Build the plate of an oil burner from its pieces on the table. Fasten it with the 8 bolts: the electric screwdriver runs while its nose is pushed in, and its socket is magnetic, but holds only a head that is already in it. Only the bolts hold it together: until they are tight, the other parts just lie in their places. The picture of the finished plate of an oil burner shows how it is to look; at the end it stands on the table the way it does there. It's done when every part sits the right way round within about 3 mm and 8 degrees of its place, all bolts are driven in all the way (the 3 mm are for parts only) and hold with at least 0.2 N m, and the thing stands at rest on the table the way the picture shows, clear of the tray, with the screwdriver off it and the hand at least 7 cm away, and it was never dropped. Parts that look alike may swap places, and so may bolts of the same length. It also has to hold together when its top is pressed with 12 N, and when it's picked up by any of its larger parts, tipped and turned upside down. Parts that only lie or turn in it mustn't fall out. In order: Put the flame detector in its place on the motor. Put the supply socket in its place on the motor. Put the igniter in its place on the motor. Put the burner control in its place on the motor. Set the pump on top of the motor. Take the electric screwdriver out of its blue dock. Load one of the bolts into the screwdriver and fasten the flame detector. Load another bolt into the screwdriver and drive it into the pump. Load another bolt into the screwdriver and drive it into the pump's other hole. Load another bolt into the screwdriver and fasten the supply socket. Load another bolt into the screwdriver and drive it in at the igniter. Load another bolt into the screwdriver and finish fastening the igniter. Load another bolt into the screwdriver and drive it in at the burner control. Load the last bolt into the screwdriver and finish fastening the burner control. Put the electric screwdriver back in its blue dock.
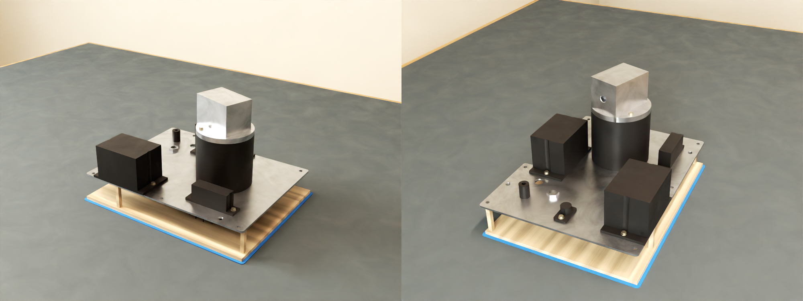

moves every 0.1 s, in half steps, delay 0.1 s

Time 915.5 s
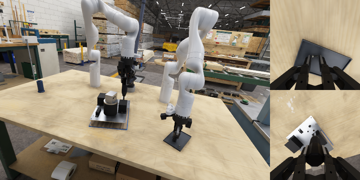C523 R492572444499600498577500436034e429469488 L563622386501600501534499594022e579477428

L500494500
R497512500 L500486500500496500500
L500484500500486500500
L499488502500476500500
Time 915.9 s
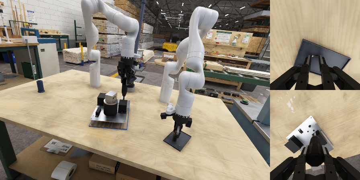C523 R492572444499600498577500436034e429469488 L563620386501600501531499595021e578476430

L499492502500470500500
L499492502500466500500
L500496503500462500500
R497512500 L500496503500462500487
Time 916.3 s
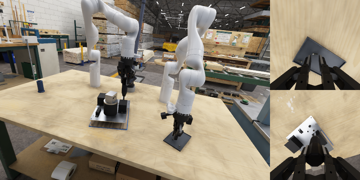C523 R492572444499600498577500436034e429469488 L563619386501600501508499600021e575475431

L499498502500464500500
L499498502500464500500
L497498503501464498500
L499496502501464498500
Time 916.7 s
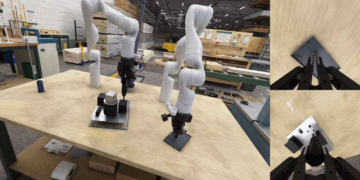C523 R492573444499600498577500436034e429470488 L563618386500600501480499598007e572474432

L500496500500464500500e478498505
L500498500500464500500
L499498502500464500500
L499498502500464500500
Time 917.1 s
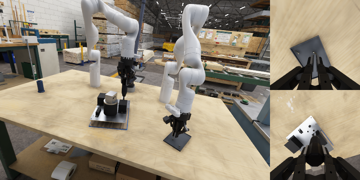C523 R492573444499600498577500436034e429470488 L563618386500600502454498589007e568474433

L500498503500464500500
R497512500 L497498503500464500500
L499498502498464499500
L499498502498464499500
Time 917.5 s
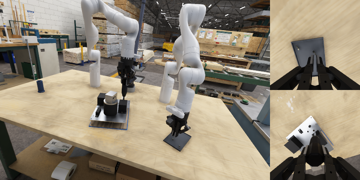C523 R492573444499600498577500436034e429470487 L563617387500600502431498573007e564473434

L497498503500464500500
L500498503500464500500
L499498502500468500500
L500498500500470500500
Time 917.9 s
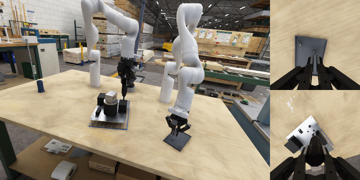C523 R492573444499600498578500437034e429470487 L563617387499600501414499551007e561473435

L499500502500476500500
R497512500 L499500502501482498500
L502500501501488498500
L500500500500492500500
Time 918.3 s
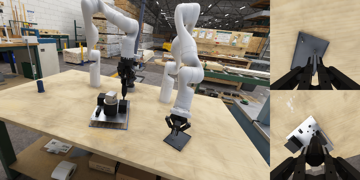C523 R492573444499600498577500436034e429470487 L563616387499600501407499536007e559473435

hold
R497510500
R497506500
R498502499
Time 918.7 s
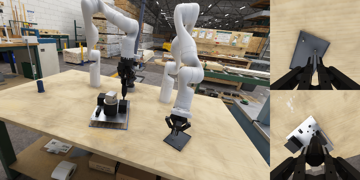C523 R492573444499600498577500436034e429470487 L563616387499600501406499534007e559473435

R498500499
R498500499
hold
hold
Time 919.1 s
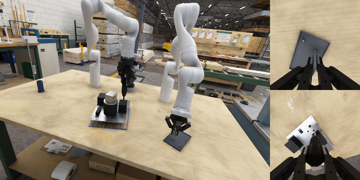C523 R492572444499600499577500436034e429470487 L563616387499600501406499534007e559473435

hold
hold
hold
hold
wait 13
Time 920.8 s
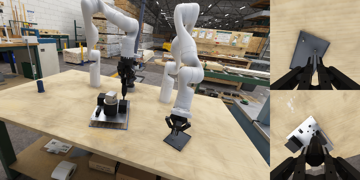C523 R492572444499600499577500436034e429470487 L563616387499600501406499534007e559473435

hold
hold
hold
hold
hold
hold
hold
hold
hold
hold
hold
hold
hold
hold
hold
hold
hold
hold
hold
hold
hold
hold
hold
R500500500
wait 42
R500494500 L500502500
R499484502 L500504500
R499460504 L499510502
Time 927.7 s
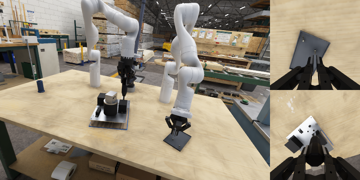C523 R492572444499600498577500436034e429469488 L563617387499600501406499534007e559473435

R501436508 L500514500500498500500
R508440506 L500516500
R508454499498498496500 L500516500
R512468482496500486500 L500516500
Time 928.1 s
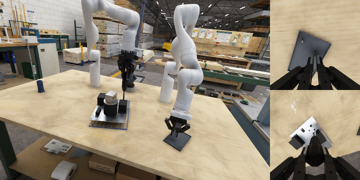C523 R492562445498600498577500436034e428467491 L563620387499600501406499533007e559475433

R517480463494500479500 L500514500
R523496446493500474500 L500508500
R527504437492500468500 L500506500
R530508431489500466500 L500504500
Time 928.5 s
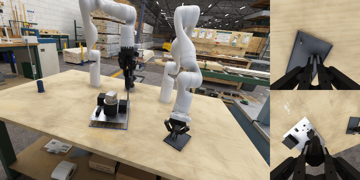C523 R496559437515599493576484437034e422467490 L563622388499600501406499533007e559476431

R531512430489500466500 L500502500500500500495
R531514433489500466500
R528514433491500467500 L500502500500500500493
R527514442491500472500
